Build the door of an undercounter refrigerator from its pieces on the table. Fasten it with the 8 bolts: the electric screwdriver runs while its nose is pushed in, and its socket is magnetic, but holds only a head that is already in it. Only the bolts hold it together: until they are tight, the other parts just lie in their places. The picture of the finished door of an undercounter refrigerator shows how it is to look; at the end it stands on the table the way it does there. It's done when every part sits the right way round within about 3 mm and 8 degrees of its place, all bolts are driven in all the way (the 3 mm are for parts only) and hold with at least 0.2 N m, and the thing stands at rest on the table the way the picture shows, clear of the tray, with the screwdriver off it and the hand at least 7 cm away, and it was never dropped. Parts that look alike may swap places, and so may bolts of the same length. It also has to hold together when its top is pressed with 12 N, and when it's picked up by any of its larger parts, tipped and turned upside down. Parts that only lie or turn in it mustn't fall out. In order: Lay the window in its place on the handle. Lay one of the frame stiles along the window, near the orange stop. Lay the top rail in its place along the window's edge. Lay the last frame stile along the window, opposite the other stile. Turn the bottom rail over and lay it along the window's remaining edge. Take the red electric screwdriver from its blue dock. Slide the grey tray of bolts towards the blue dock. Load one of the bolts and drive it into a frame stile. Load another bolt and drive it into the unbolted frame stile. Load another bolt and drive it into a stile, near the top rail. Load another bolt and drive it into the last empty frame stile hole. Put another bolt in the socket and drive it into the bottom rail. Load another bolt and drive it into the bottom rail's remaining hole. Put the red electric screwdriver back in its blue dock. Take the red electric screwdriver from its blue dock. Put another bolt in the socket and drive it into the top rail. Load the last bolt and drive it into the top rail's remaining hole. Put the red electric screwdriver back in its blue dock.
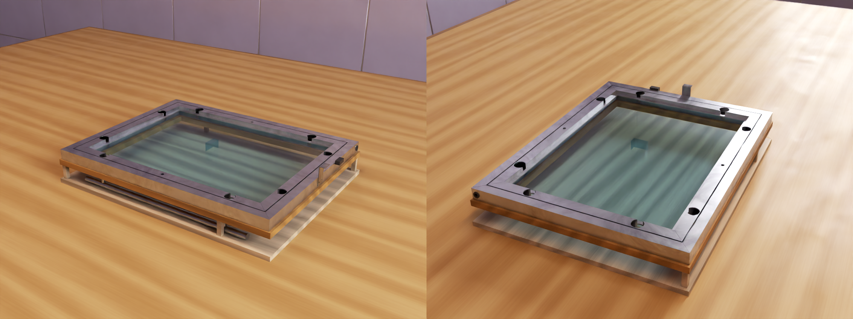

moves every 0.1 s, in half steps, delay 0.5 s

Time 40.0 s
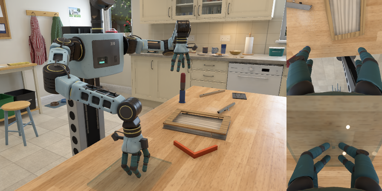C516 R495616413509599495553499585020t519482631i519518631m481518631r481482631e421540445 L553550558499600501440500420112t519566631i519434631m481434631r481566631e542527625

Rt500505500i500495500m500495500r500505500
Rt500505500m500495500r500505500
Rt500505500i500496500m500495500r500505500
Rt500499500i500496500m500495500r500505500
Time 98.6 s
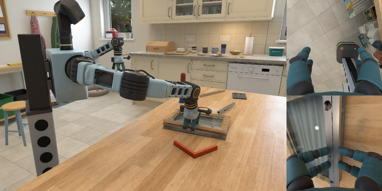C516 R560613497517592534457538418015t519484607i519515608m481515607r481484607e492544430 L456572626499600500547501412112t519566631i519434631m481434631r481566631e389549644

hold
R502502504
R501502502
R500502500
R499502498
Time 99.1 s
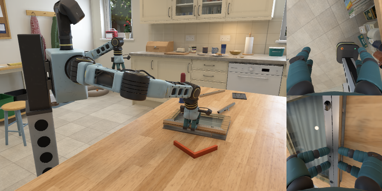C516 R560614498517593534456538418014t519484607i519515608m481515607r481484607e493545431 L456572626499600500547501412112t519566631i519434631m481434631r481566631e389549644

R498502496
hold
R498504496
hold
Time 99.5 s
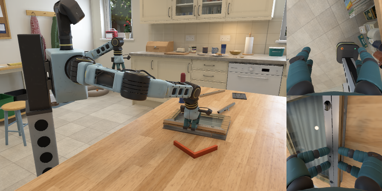C516 R560614498517593534457538418014t519484607i519515608m481515607r481484607e493545431 L456572626499600500547501412112t519566631i519434631m481434631r481566631e389549644

hold
R497504499i500494497
Rm500495498
hold
hold
hold
hold
Rt500506496
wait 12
Rr500510492
hold
hold
Rm500495499
hold
hold
hold
hold
hold
hold
hold
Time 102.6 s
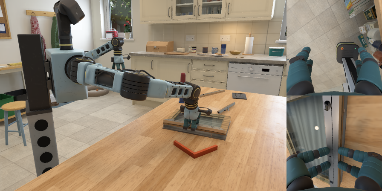C516 R560614498517593534457538418014t519484607i519515607m481515607r481484607e493545431 L456572626499600500547500412112t519566631i519434631m481434631r481566631e389549644

R499500498504500498500i500494498
R500496496505498497500
R500494496505498497500
R500496496i500494497
R498496496i500493496m500494497
R496498497
hold
R497502499
R498502501
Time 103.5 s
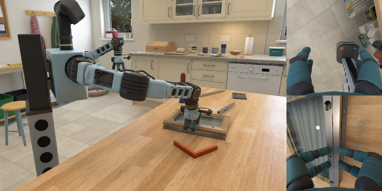C516 R560613498518592536458540419015t519484607i519515608m481515608r481484607e492545430 L456572626499600500547501412112t519566631i519434631m481434631r481566631e389549644

R498502501
R497502504
hold
R500502504
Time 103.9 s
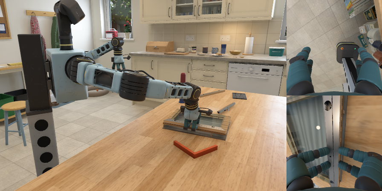C516 R560613497518591536458541419014t519484607i519515608m481515608r481484607e492545430 L456572626499600500547501412112t519566631i519434631m481434631r481566631e389549644

hold
R501502502
Rr500509493
hold
hold
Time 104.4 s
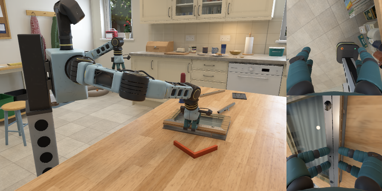C516 R560614497518591536458541419014t519484607i519515608m481515608r481484607e492545430 L456572626499600500547501412112t519566631i519434631m481434631r481566631e389549644

R500502500
R499502498
hold
hold
hold
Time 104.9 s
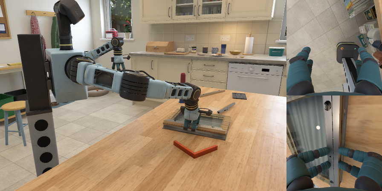C516 R560614498518591536458541419014t519484607i519515608m481515608r481484607e492545430 L456572626499600500547501412112t519566631i519434631m481434631r481566631e389549644

hold
hold
hold
hold
hold
hold
hold
hold
Rm500494497
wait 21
R498500501
Rt500504497i500495498m500495498r500507495
R498498501t500501499i500498499m500498499r500502498
Rt500499500i500501500m500501500r500499500
Rt500497500i500503500m500503500r500497500
Rt500496500i500504500m500504500r500496500
Rt500497500
Ri500503500m500503500r500498500
Rt500499501i500503501m500502501r500499501
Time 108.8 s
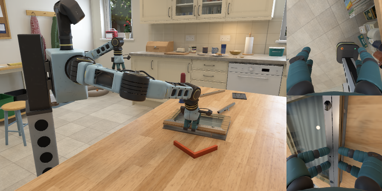C516 R560614498518591536458540419015t519484607i519515608m481515607r481484607e492545430 L456572625499600500547501412112t519566631i519434631m481434631r481566631e389549644

Rt500499501m500502501r500499501
hold
Rt500499501r500499501
R497496499m500501501
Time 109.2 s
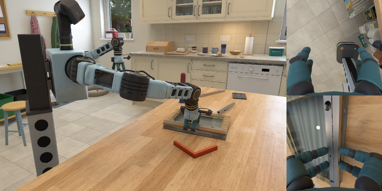C516 R560614498518591536458541419022t519480608i519518608m481518608r481481607e492545430 L456572626499600500547501412112t519566631i519434631m481434631r481566631e389549644

R497494499
hold
hold
hold
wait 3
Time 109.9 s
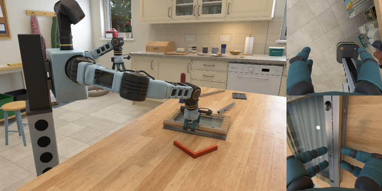C516 R560614498518591536458541419026t519479609i519521609m481521609r481479609e492545430 L456572626499600500547501412112t519566631i519434631m481434631r481566631e389549644

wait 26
R497486495
R493468486t500498500i500503500m500502500r500497500
R484448472500504500500t500493503i500507503m500507503r500493503
R475436459502508504500
R465444437504522509500i500505503r500495503
R452462415507538519500
R438482397508554525500
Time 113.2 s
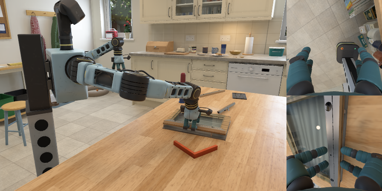C516 R560612497518591536458541419026t519479609i519521609m481521609r481479609e492545430 L456572626499600500547501412112t519566631i519434631m481434631r481566631e389549644

R431492387509562531500
R427498382510566533500
R424498381510568533500
R422498382510568533500
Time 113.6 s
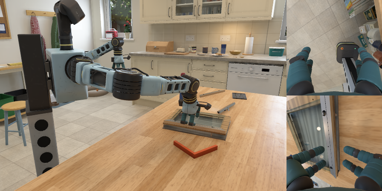C516 R556603489519591536451541423039t519472612i519527612m481527612r481473612e487542424 L456572626499600500547500412112t519566631i519434631m481434631r481566631e389549644

R423496384510568533500e404486463
R428498384510568533500
R432498384507568532500
R432500384507568532500
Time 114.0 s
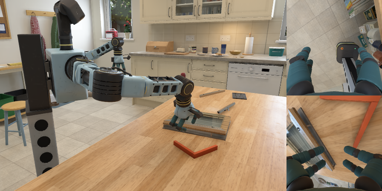C516 R545601470516592535421533449039t519472612i519528612m481528612r481472612e473539412 L456572625499600500547500412112t519566631i519434631m481434631r481566631e389549644

R429498383507568532500e421488489
R429498381507570532500
R428498380507570532500
R431500378504570531500
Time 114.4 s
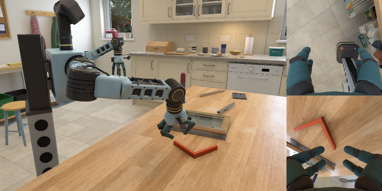C516 R533601450513593535403519487039t519472612i519528612m481528612r481472612e456537405 L456572625499600500547501412112t519566631i519434631m481434631r481566631e389549644

R433498377504568531500e454486502
R434496379502568532500
R432494380504570531500
R428494380502570530500e473486504
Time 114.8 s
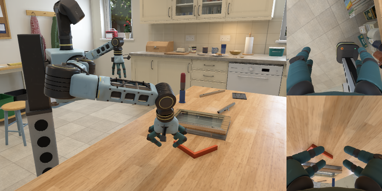C516 R522601430510594534404501527039t519472612i519528612m481528612r481472612e442534403 L456572625499600500547500412112t519566631i519434631m481434631r481566631e390549644

R426496380502570530500
R424498381502570530500
R424498381502570530500
R426498385501568529500
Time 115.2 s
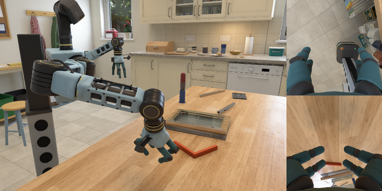C516 R511601409507594533424483563039t519472612i519528612m481528612r481472612e433531403 L456572625499600500547501412112t519566631i519434631m481434631r481566631e389549644

R428498390498564528500e513500498
R441498411498554523500
R457498434499540516500
R474498461498524510500
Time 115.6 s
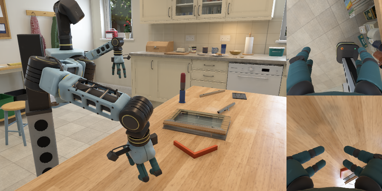C516 R498601389504594533459471587039t519472612i519528612m481528612r481472612e429529404 L456572625499600500547500412112t519566631i519434631m481434631r481566631e390549644

hold
hold
hold
hold
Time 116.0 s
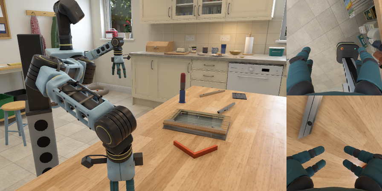C516 R487600371502594533497467594039t519472612i519528612m481528612r481472612e431529404 L456572625499600500547501412112t519566631i519434631m481434631r481566631e390549644

hold
B500500499
B503502491
B508507475
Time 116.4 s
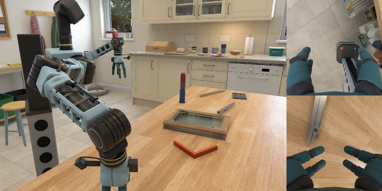C516 R485600367501595532505468595039t519472612i519528612m481528612r481472612e432529404 L456572625499600500547501412112t519566631i519434631m481434631r481566631e389549644

B514511458
B519514445
B523516436
B523517433
B522516436
